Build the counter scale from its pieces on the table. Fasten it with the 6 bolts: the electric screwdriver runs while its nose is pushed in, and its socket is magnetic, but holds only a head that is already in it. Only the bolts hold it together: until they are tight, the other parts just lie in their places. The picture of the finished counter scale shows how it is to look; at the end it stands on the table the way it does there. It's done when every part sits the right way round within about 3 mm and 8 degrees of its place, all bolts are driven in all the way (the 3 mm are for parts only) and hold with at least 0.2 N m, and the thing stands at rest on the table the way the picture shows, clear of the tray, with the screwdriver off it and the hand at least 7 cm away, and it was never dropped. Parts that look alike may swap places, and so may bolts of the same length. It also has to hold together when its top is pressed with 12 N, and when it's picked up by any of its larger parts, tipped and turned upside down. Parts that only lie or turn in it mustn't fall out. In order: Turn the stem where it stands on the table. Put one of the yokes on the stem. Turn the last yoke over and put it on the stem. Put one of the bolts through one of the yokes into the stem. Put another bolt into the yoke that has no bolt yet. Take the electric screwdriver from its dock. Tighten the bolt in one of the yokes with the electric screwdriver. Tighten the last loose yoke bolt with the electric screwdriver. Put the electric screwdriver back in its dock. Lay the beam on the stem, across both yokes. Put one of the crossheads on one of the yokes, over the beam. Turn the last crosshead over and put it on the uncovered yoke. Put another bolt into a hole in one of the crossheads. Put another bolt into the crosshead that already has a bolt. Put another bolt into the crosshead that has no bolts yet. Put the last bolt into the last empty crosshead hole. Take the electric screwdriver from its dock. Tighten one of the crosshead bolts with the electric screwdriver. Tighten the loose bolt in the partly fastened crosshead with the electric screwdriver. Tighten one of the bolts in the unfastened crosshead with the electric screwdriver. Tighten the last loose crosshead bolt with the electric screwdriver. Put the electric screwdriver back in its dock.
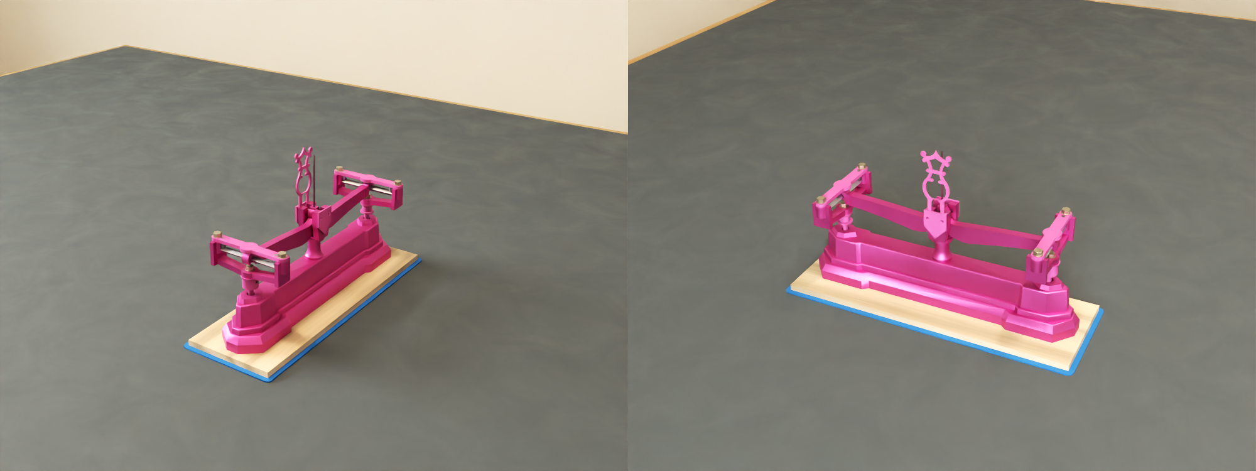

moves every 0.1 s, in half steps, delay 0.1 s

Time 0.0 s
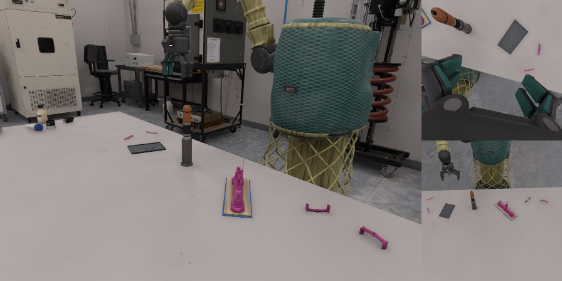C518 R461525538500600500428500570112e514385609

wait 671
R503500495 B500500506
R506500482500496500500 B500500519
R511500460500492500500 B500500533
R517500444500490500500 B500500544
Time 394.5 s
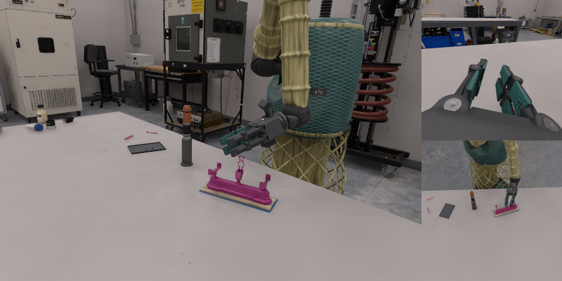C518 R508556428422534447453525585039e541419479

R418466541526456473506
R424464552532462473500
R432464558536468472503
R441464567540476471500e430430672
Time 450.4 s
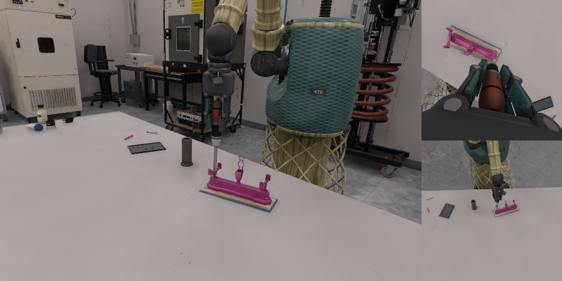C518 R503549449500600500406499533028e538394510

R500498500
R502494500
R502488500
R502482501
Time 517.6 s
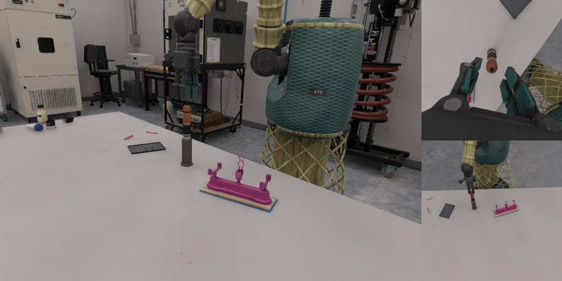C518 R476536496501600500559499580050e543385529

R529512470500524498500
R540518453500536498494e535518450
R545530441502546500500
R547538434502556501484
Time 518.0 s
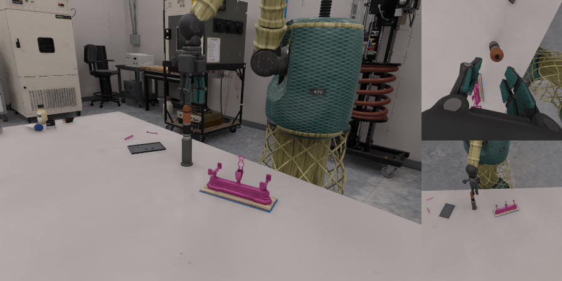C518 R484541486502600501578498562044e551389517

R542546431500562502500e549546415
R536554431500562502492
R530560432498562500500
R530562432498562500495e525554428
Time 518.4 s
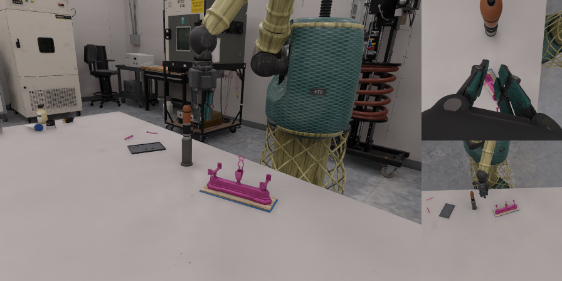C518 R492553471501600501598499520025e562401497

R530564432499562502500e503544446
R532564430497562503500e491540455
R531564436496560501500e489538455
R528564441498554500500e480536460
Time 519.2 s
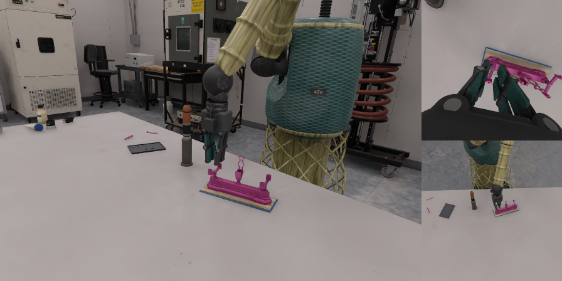C518 R503577449500600501587501451018e562419478

R500508502
R500502502
hold
hold
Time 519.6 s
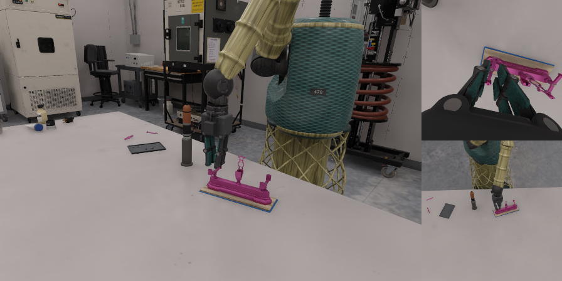C518 R503578449500600500587500451018e560419478

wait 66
R502502500
R502506501
R500510500
R500514500
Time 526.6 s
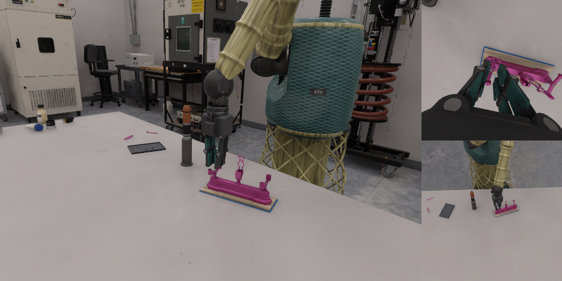C518 R503579450500600500587500451018e560420477

R502516500500500498500
R501516498
R500514498
R500510500
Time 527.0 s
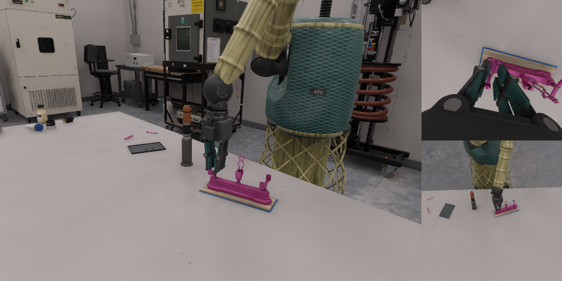C518 R503583449501600500587500451018e557421475

hold
R500502502
hold
hold
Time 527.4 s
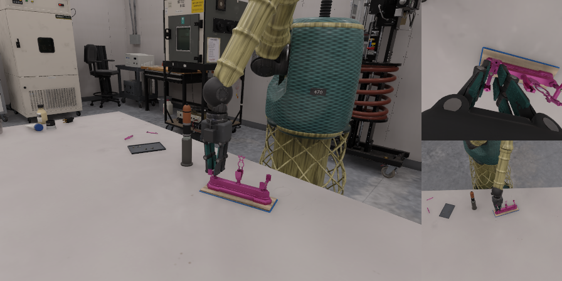C518 R503584449501600500587500451018e556422475

R500500500502500500482
hold
hold
R501498498
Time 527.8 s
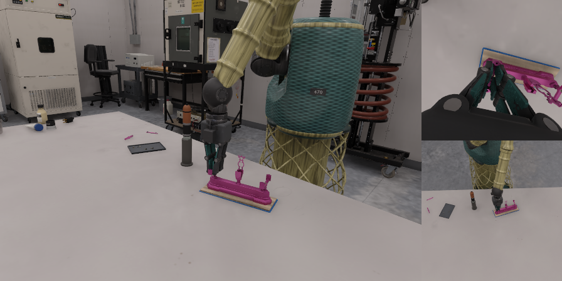C518 R503584449501600501587500451008e557422475

hold
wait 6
R502498500498500500500
hold
hold
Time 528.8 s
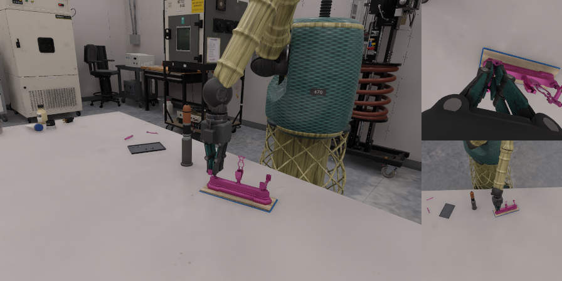C518 R503584449501600501587500451007e557422475

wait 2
R502498500500498500500
R502498500500496500500
hold
R502498500500494500500
R502498500500492500500
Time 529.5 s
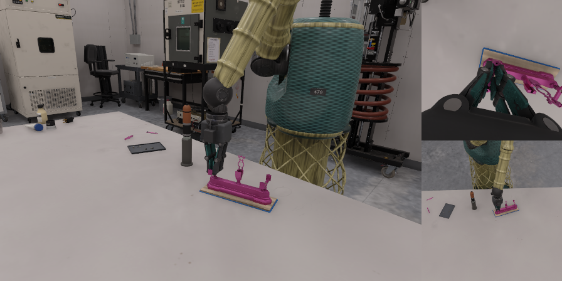C518 R503584449500600501588500452007e557422475

hold
R502498500500494500500
hold
hold
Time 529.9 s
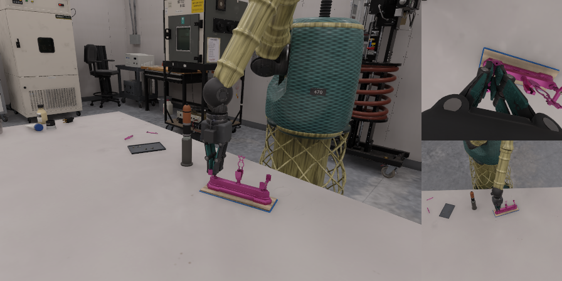C518 R503584449500600501589500455007e556422475

R502498500500496500500
hold
hold
hold
hold
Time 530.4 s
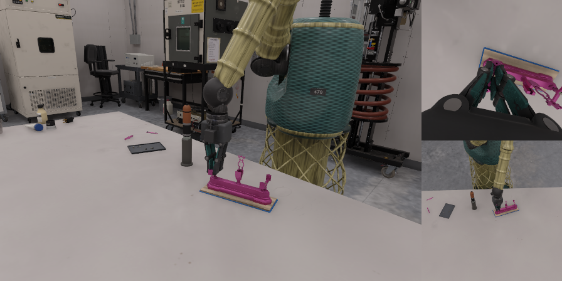C518 R503584449500600501589501455007e557422475

hold
hold
hold
hold
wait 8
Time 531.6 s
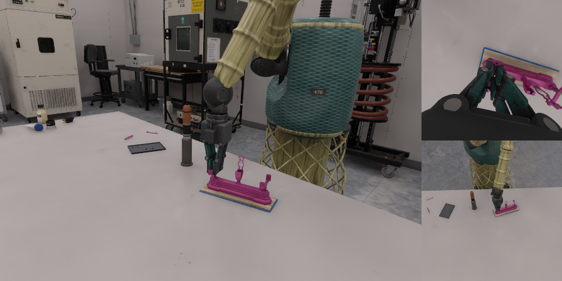C518 R503584449500600501589501455007e557422475

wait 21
R502498500498496499515
R502498500498496499511
hold
hold
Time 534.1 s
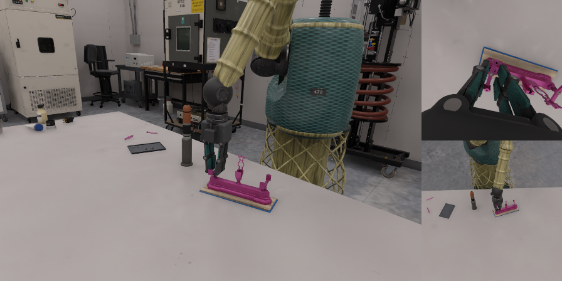C518 R503584449501600500590500456018e555421476

hold
hold
hold
R500496502
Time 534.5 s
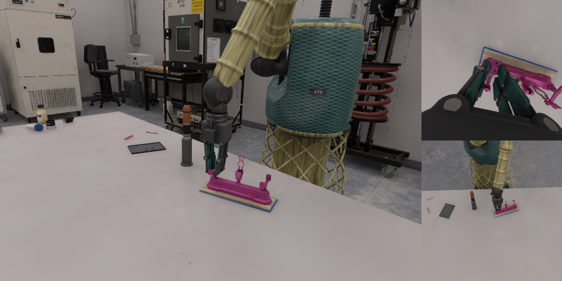C518 R503584449501600500590499456019e555421476

R500490502
R500484500
R500478500
R500476502
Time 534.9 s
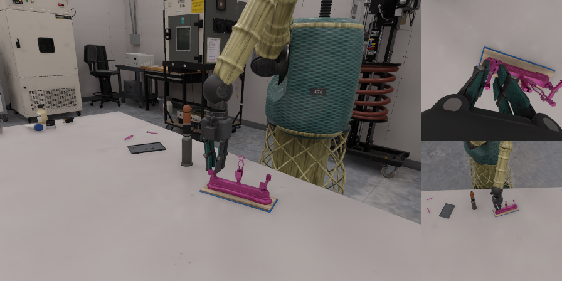C518 R503581449501600500590499456019e557419477

R500478502
R500486500
R502492500
hold
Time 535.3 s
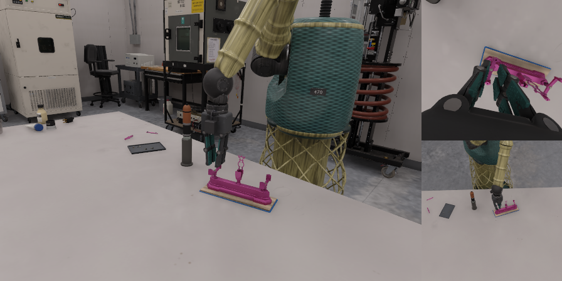C518 R503578450501600500590499456019e559418479

hold
hold
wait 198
R500498500
R501492498
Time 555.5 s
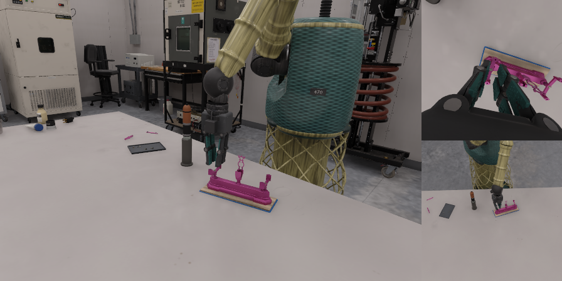C518 R503577450501600500590499456019e559418479

R505482495500496500500
R515466484500488498500
R524454473501482496500
R537450458500470494500e502468532
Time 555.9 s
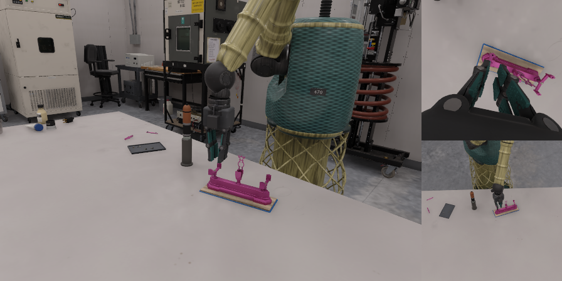C518 R506571446502600500593498464019e564415482

R550450444498460492500
R560456437500452492500
R574466434500446494500e500486516
R579476430500442494500e480488511
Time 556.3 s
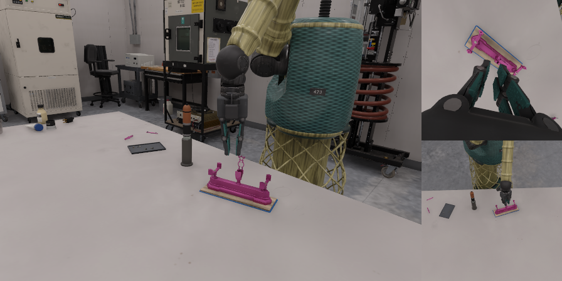C518 R520561433507600502600493499019e565409488

R574482434500440494500
R575490436502438493500e502508491
R579494437503438495500
R577500439501438496500
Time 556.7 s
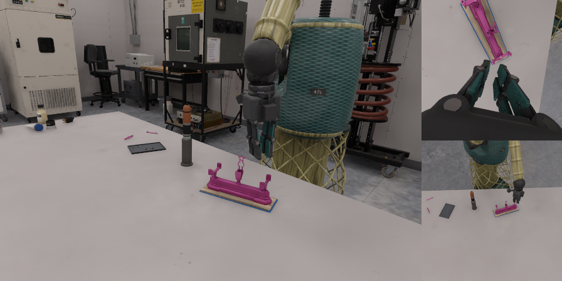C518 R537558418508599508589489544019e566411486

R574506442500436494500
R575512444500436494500
R576514443500438494503e484528471
R575516446500438494500
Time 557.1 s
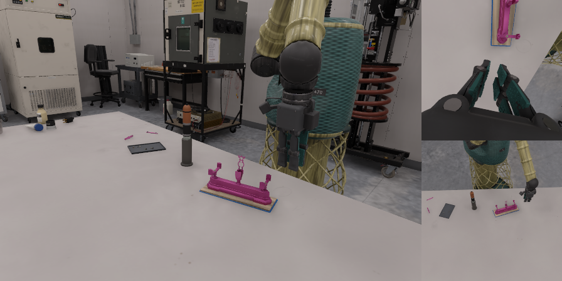C518 R554561406507599513557486581022e566417480

R571514447500438494495e490532469
R570516449499438494500
R570516449499438494500
R571516447499438494500
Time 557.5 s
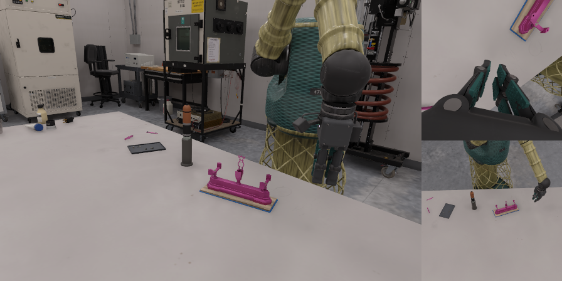C518 R569564394504599516512484598016e566425473

R571518447497436495500
R572522449496438493500
R574524450496438493500e498548468
R574524448494436493500e480554464
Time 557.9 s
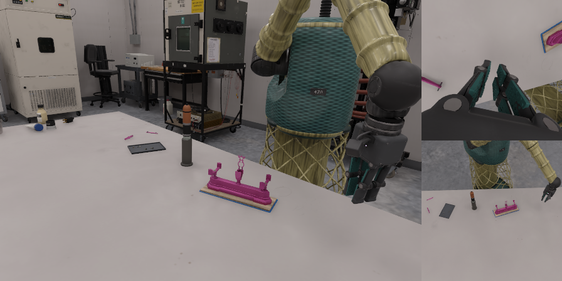C518 R585568383501599515464486592016e567435465

R573524446492438494500e485556465
R573526444492440494500
R577530445490438494500
R581534444490438494500
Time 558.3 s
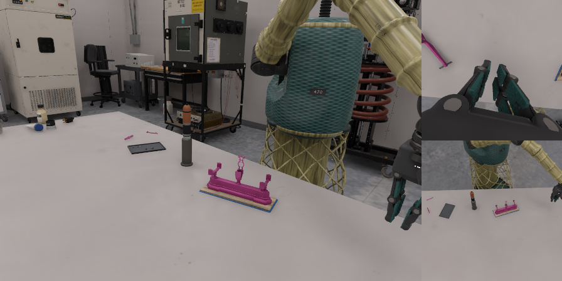C518 R602574371499599510424492565016e568449458

R578536443490440494500
R578538443490442494500e511584468
R576540443490448494500e506594467
R571544447491456496500
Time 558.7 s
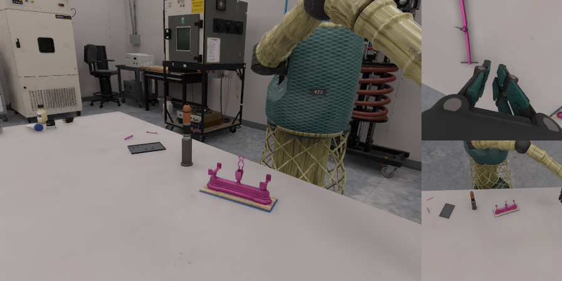C518 R619582358500600504404499526016e572468451

R563544455493466498500e532592481
R547540467496478499500e519584485
R528536479496488501500
R512524489
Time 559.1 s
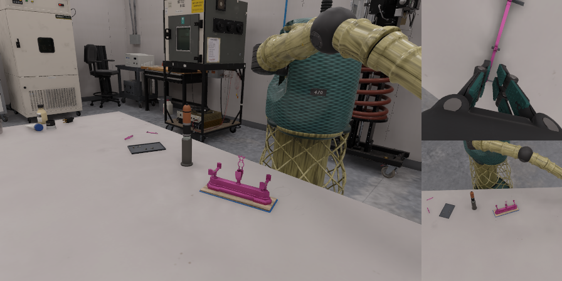C518 R630591350500600501400499508016e578486447

R505514497
R500506500
R498504500
hold
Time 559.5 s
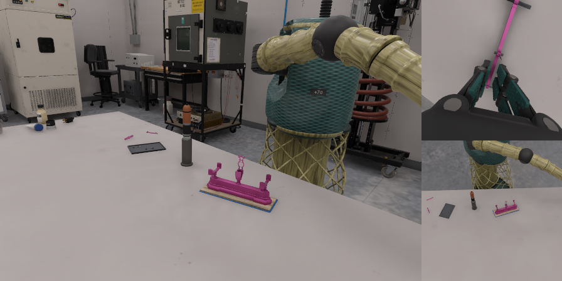C518 R630594350499600500400499507016e579488447

hold
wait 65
R500502500
R500504500
R500510500
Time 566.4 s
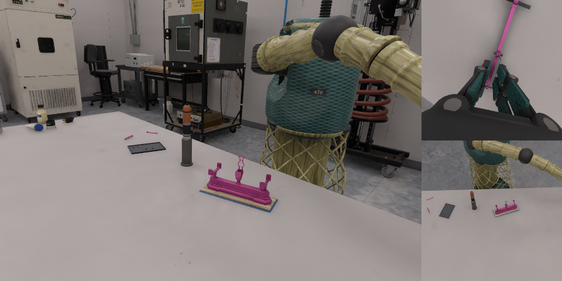C518 R630594350500600500400499508016e579489447

R500514500
R500516500
R500514500
R500510500
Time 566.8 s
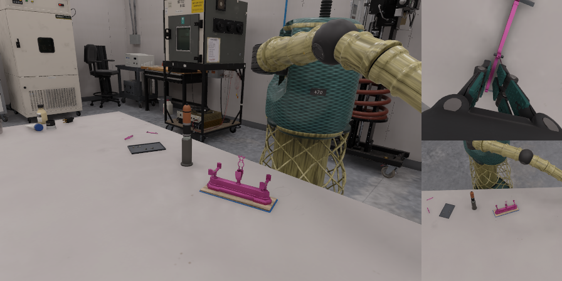C518 R630597349500600500400499508016e579491447

R500506500
hold
hold
R500498500500500500484
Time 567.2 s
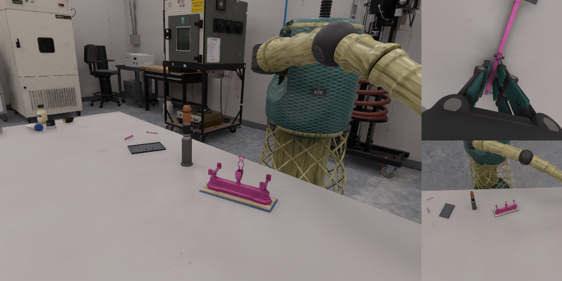C518 R630598349500600500400499508016e579492447

hold
hold
hold
hold
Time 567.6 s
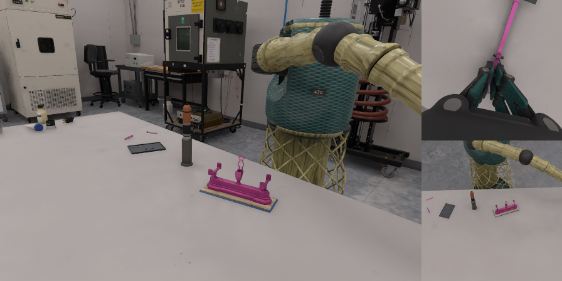C518 R630598349499600500400499508006e579492447

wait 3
R500496500
R500490500
R500484500
R500480500
R500480500
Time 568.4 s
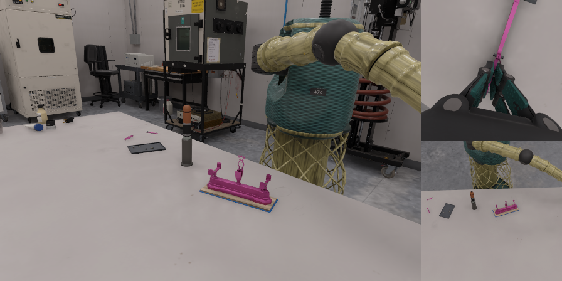C518 R630596349500600500400499508006e579490447

R500484500
R500490502
R500494502
hold
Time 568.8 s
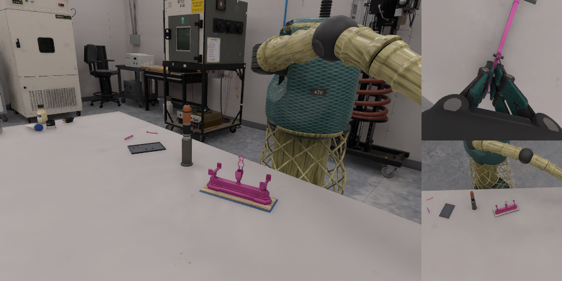C518 R630593349500600500400500508006e579488447

hold
hold
hold
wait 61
R495498503498502500500
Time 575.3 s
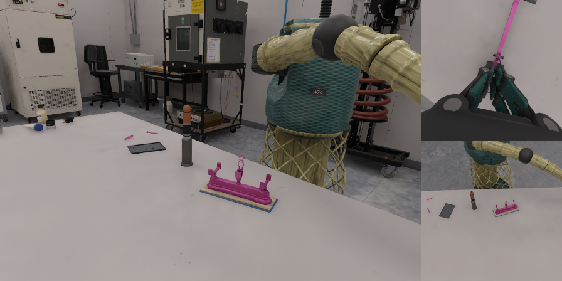C518 R630593349500600500400499508006e579488447

R486494510498506500500
R470488522499512496500e457456501
R453484535499518494500
R436478547499524494500
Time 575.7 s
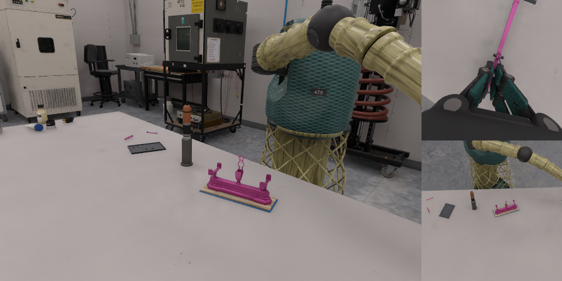C518 R624591354501600499401502516006e571478448

R429476555499532496500
R426474558499536496500
R425474560500540498500e445414528
R421472561501542498500
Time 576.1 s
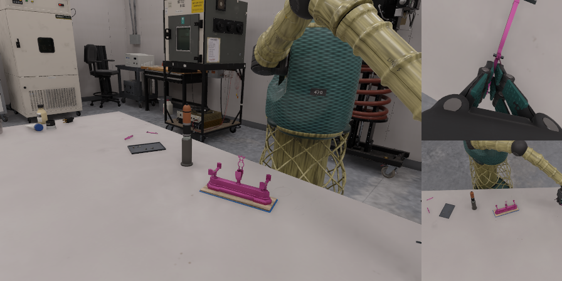C518 R608586366504600496409505542006e558457454

R419472564502544500500
R422474565502544501500
R424476565502546501500
R423474563502548501500
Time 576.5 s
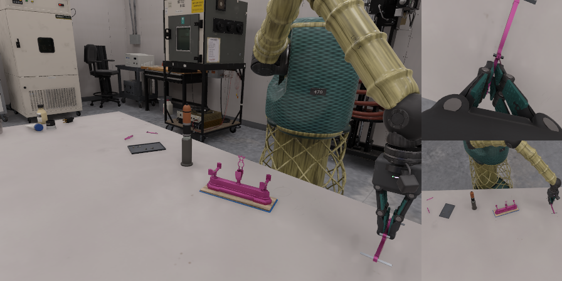C518 R590581380503600495429505570006e552440462

R423474563502548501500
R423474563502546501500e488442540
R423476561503546503500
R423478561503548503500
